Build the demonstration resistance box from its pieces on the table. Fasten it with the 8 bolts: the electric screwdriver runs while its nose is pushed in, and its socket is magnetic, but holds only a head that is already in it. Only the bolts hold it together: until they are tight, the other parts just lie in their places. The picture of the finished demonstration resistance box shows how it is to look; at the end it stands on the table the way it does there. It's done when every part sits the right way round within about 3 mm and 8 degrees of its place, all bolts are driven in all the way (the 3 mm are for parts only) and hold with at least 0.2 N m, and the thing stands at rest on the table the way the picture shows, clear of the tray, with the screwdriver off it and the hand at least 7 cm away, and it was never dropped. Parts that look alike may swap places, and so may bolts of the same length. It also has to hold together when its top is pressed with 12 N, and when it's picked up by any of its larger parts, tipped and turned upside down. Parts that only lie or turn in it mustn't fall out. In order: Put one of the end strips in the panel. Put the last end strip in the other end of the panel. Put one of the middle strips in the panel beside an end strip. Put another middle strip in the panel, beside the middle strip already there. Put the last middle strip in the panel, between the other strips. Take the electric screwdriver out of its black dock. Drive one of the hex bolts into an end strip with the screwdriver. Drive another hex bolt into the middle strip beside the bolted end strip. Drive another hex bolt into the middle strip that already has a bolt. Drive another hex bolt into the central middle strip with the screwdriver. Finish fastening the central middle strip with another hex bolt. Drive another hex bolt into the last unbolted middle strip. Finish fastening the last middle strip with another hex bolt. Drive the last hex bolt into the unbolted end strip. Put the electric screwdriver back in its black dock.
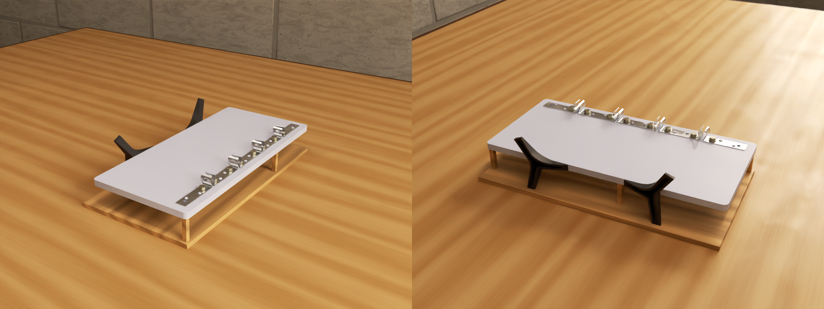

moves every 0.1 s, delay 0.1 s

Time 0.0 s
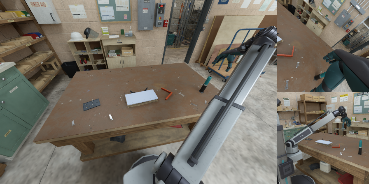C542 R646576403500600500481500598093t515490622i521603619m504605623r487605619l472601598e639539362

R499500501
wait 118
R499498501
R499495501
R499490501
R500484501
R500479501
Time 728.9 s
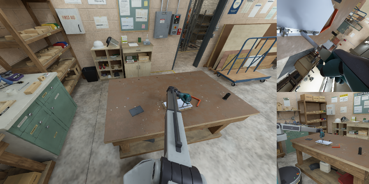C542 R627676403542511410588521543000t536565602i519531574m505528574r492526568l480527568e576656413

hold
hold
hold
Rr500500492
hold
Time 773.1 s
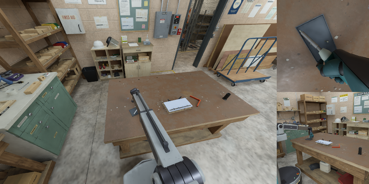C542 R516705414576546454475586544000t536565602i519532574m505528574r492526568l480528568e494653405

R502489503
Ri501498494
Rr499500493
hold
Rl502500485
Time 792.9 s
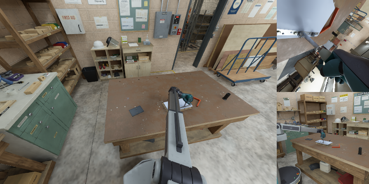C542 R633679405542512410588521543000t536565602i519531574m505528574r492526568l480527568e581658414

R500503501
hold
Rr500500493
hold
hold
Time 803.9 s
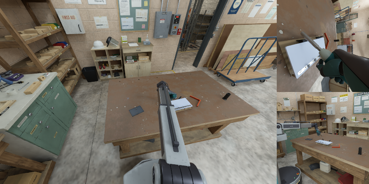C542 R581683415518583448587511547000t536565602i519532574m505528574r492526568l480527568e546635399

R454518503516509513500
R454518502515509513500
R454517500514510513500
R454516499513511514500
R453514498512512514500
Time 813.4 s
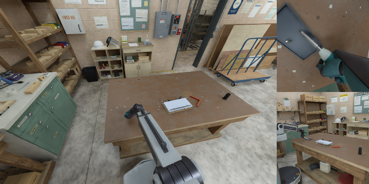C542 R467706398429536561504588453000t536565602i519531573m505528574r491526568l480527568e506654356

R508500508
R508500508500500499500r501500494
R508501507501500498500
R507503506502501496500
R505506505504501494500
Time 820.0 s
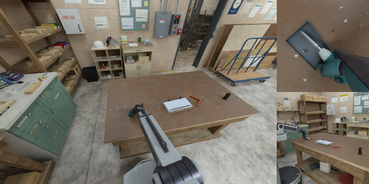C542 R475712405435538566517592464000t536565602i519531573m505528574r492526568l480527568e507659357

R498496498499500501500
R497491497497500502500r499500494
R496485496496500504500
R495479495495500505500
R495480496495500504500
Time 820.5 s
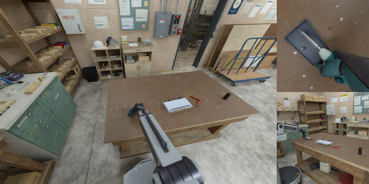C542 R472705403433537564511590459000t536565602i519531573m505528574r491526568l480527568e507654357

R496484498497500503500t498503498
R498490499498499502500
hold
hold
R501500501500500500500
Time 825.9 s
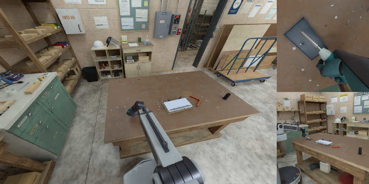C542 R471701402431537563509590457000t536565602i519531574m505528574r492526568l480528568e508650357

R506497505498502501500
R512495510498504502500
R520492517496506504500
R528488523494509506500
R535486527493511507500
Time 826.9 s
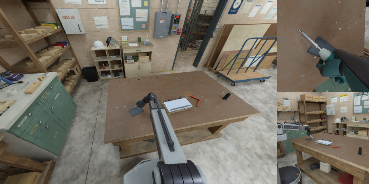C542 R502690424444535575474579444000t536565601i519531574m505528574r491526568l480528568e535644376

R546487523495511509500
R546487522496510509500
R547487519496510509500
R548488517497509509500i500499495
R548489516497509509500t498502499r501499494
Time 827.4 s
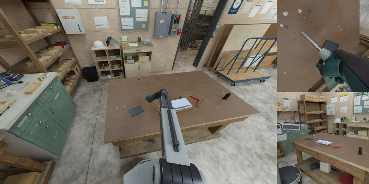C542 R530683436453531583448566446000t536565601i519531574m505528574r491526568l480528568e558642385

R548490515497509509500
R549490513498509508500
R550491511499509508500r500500494
R550491508499508509500i501499495
R551491507499508509500
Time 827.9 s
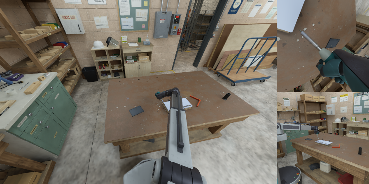C542 R554678442461527588432555452000t536565601i519532573m505528574r492526568l480527568e582642388

R551492505499508508500
R551492504499508508500
R551492502500507508500
R551492500501507508500
R551493498501507508500
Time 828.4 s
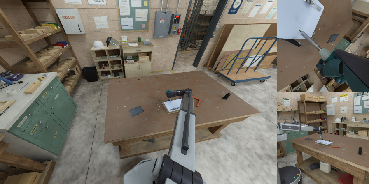C542 R585673444470521593417541463000t536565601i519532573m505528574r492526568l480528568e606644387

R551493497500507508500r499501494
R550494495501506507500
R550494493502506507500
R550494491502506507500
R549494490501506507500
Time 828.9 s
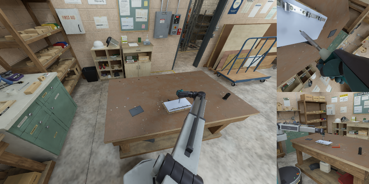C542 R613669440477515596408530474000t536565601i519532573m505528574r491526568l480528568e630646381

R546495489501505506500
R541497490502505505500
R532501491502504504500
R522504494501503503500t498502500
R510506498
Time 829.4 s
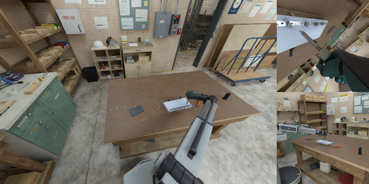C542 R633668434483510598404522481000t536565602i519532573m505528574r491526568l480528568e649649373

R503505500
hold
R499500500r500500495
hold
R499499501499500500500t498503498
R499499501
hold
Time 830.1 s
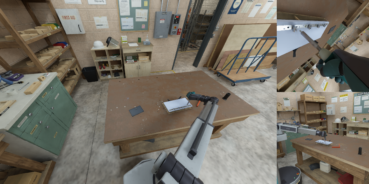C542 R633669434483510598404522481000t536565602i519532574m505528574r492526568l480528568e650650373

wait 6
Rr501500494
hold
hold
hold
Ri502498495
Rr500500494
Rt498503498
Ri501499495r499500494
hold
hold
Rl502501485
hold
hold
hold
Ri500499495
hold
Rt498502499
hold
Rr500500495
Rt498502499
hold
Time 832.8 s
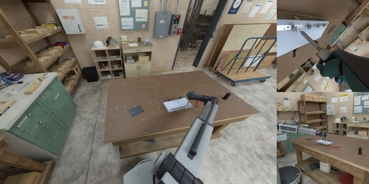C542 R633670434483510598404522481000t536565601i519531574m505528574r492526568l480528568e650650373

Ri501499495
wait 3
R499500500
R499502500
R499504501
R499506501
R498508500
R498508500
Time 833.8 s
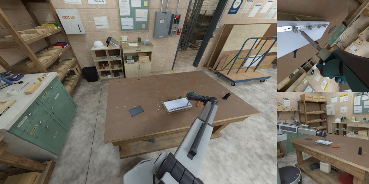C542 R633672434483510598404522481000t536565601i519531573m505528574r492526568l480528568e649652373

R499507500
R499505501
R499503501
hold
hold
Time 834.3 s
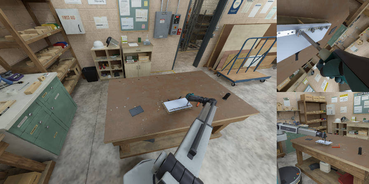C542 R633675434483510598404522481000t536565601i519531573m505528574r492526568l480528568e649655373

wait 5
Rl502500485
hold
Ri502500495
hold
hold
R500502500i501499495
R500505501
R499506501
R499506502
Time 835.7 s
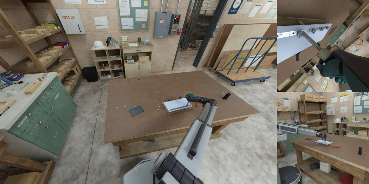C542 R633676434483511598404522481000t536565601i519532574m505528574r492526568l480527568e650656373

R499506502
hold
hold
Rr501500494
Rt498501500
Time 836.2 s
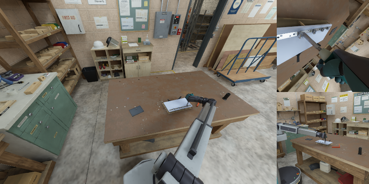C542 R631678436483512598404522481000t536565601i519532574m505528574r492526568l480527567e647657376

R500504501l503501485
hold
Ri500498495
hold
R499504500t498502499
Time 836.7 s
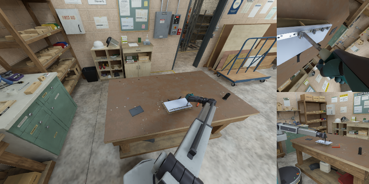C542 R631678436483512598404522481000t536565602i519531574m505528574r492526568l480528568e648657376

Rr500500495
hold
Ri501499495
hold
Rr500500494l502500485
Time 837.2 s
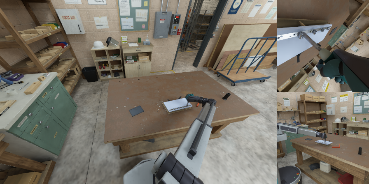C542 R631679436483512598404522481000t536565602i519531574m505528574r492526568l480528568e647657376

R500504501
Rt499503499
hold
hold
hold
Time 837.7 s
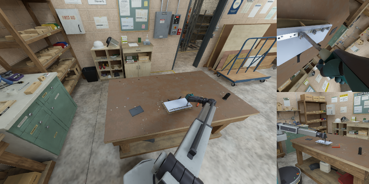C542 R631679436483512598404522481000t536565602i519531573m505528574r492526568l480527567e648658376

Rt498503498
hold
hold
hold
Ri502499495l503501485
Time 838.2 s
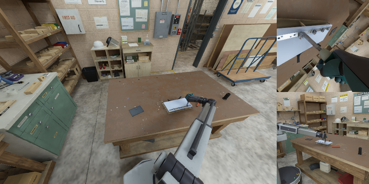C542 R631679436483512598404522480000t536565602i519531574m505528574r492526568l480527568e648658376

Rr499500494
hold
hold
Ri501500495
Rr500500494
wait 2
Rr501500494
hold
Rl502500485
hold
Ri501499495
hold
R499499501
R499487500
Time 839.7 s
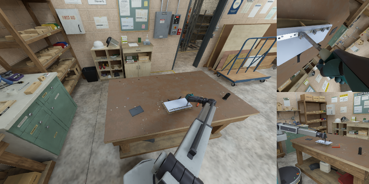C542 R631679436483512598404522481000t536565602i519532574m505528574r492526568l480527568e647657376

R499477499l503501485
R499476499
R499484500i500499494
R499492501r499500494
hold
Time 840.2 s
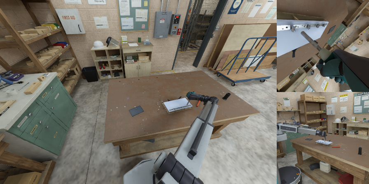C542 R633668434483511598404522481000t536565602i519532573m505528574r492526568l480528568e649649373

hold
hold
hold
Ri501498495
hold
hold
Rr500500494
hold
hold
Rl502500485
hold
hold
hold
hold
hold
hold
Ri501499494
hold
Rr501500494
hold
hold
hold
Ri501499495
Rt498502498r500500493
hold
Rt498502499r499500493
hold
hold
hold
hold
hold
Rl503500484
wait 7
Ri501500495r500500493
hold
hold
hold
Rl502500485
hold
Ri501499495
hold
hold
hold
hold
Rl503501485
Rt499501500
hold
hold
hold
hold
hold
Ri501498495
Rt498502499l502500485
hold
hold
Rr501500494
hold
hold
hold
Ri501499495r500500493
hold
hold
Rr499500493
hold
hold
R499498501t498503499
R497495503500499497500
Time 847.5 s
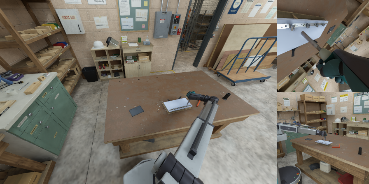C542 R633668434483510598404523481000t536565602i519531574m505528574r491526568l480527567e649649373

R494490507501498493500
R488485513503496488500
R481481518505495483500t498503498
R476482523507493479500i501500494
R475485524508491476500
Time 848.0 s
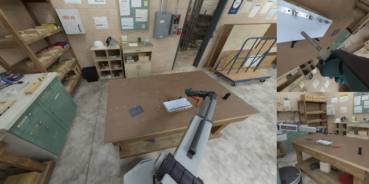C542 R625660441477507597415547477000t536565602i519531574m505528574r491526568l480527567e642638380

R474489523508489475500r500501493
R473494521508488476500
R473499520508488476500
R473502519508487477500
R473505518508486477500
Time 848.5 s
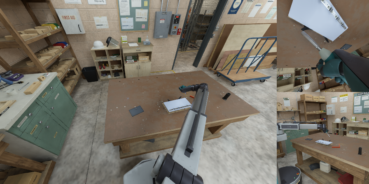C542 R610658452458505591450582473000t536566601i519532573m505528574r492526568l480527567e628630392

R472507517508485477500t498502499l503501485
R472510515508484478500i500499495
R471512513507484479500
R471513512507483479500
R471514511507483479500
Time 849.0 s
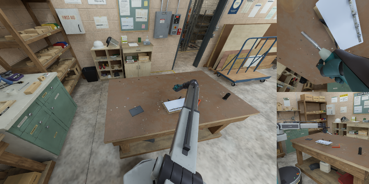C542 R591667462434514574499598481000t536566601i519532573m505528574r492526568l480528568e611631404

R472515510507482480500l502500485
R471516509507481480500
R471517508507481481500i501498495
R472517507506480481500
R472516506505479481500t498501499
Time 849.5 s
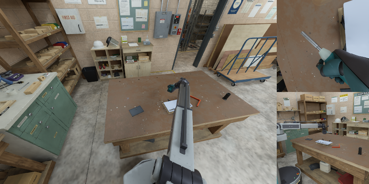C542 R575676465419531549537593502000t536566602i519531574m505528574r492526568l480527567e596634412

R472514505505479482500
R472513503505479483500
R472512502505479483500r500500494
R473511501505478483500t498502500
R475510501504477483500
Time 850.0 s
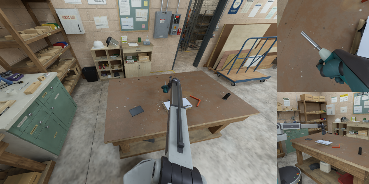C542 R560684465418554519557576531000t536565602i519531574m505528574r492526568l480527567e580636419

R475508500503477484500
R475506499503477484500
R475504498503477484500i501499495
R475503497502476485500
R476502496501476485500
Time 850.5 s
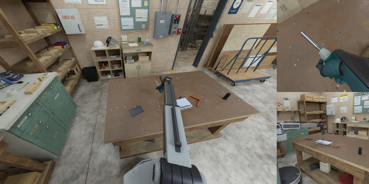C542 R547688463435575489556557560000t536565602i519531574m505528574r492526568l480527567e564635423

R478500496501476485500t498503498
R479499496501476486500
R480498495500475486500
R481497494499475486500
R481495494499476487500
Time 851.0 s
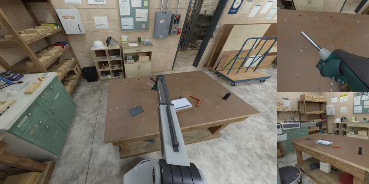C542 R538689459463587468538545581000t536565602i519531574m505528574r492526568l480527567e548632426

R482494494498476487500
R482494494497475487500
R483494494497475487500
R484494494496475487500r501500493l503501486
R484495493495475487500i502500495
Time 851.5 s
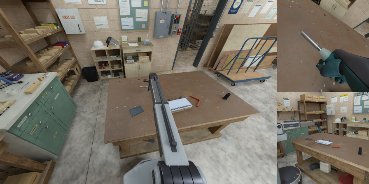C542 R530686455508589455505545589000t536565602i519531574m505528574r492526568l480528568e531628427

R484495494495476487500
R485496494495476487500r500500493
R485497494494476487500t499502499
R486499494493476487500
R486500494492476487500l502500486
